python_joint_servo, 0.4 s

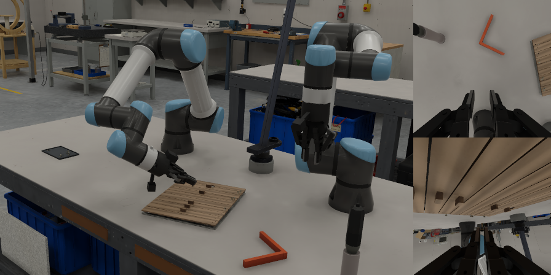R joints 19 37 85 75 51 37, 454 21 93, -75 41 -53, -53 -84 10, 6. L joints -25 -25 120 96 90 -25, 399 432 271, 1 1 -100, 0 -100 -1, 28. Camera 1555 1042 698, -72 -62 -29, -66 75 3
right.servo_j([0.334, 0.647, 1.486, 1.303, 0.883, 0.641])
right.gripper.move(0.006)
left.servo_j([-0.430, -0.434, 2.101, 1.671, 1.575, -0.431])
left.gripper.move(0.028)

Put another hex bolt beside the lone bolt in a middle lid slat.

right.servo_j([0.463, 0.863, 1.163, 1.082, 0.801, 0.503])
right.gripper.move(0.000)
left.servo_j([-0.433, -0.434, 2.101, 1.671, 1.572, -0.434])
